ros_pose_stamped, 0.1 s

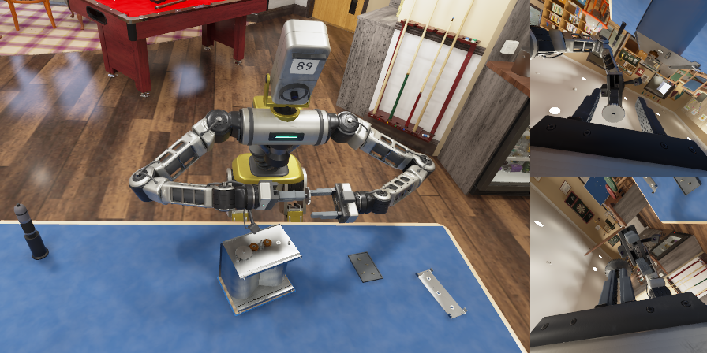R 381 -13 1095, 0 100 0, -50 0 -87, 7. L 367 38 1049, 0 -100 0, 96 0 -29, 62. Base. Camera 1084 -290 1759, -75 18 -63, 15 98 11
right_pose: {position: {x: 0.3808, y: -0.0129, z: 1.0951}, orientation: {x: -0.683, y: 0.182, z: 0.185, w: 0.683}}
right_gripper: {position: 0.0066}
left_pose: {position: {x: 0.3673, y: 0.0379, z: 1.0488}, orientation: {x: 0.420, y: 0.569, z: -0.567, w: 0.423}}
left_gripper: {position: 0.0617}
base: {forward: 0.0000, left: 0.0000, turn_left: 0.000}

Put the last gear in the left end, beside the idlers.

right_pose: {position: {x: 0.3807, y: -0.0129, z: 1.0953}, orientation: {x: -0.682, y: 0.182, z: 0.185, w: 0.683}}
right_gripper: {position: 0.0000}
left_pose: {position: {x: 0.3696, y: 0.0345, z: 1.0558}, orientation: {x: 0.420, y: 0.569, z: -0.567, w: 0.423}}
